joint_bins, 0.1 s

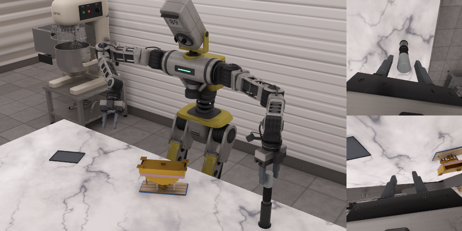R joints 106 69 -124 131 -132 39 -128, 440 -194 176, 58 33 -74, -50 87 0, 42. L joints 88 68 -83 45 -95 94 -129, 435 623 206, 0 0 -100, -97 26 0, 58. Torso joints 406. Base. Camera 1643 1178 1031, -71 -58 -41, -63 78 -2

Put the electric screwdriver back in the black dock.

128 128 128 128 128 128 128 97 135 126 129 125 124 134 126 134 128 128 128 128
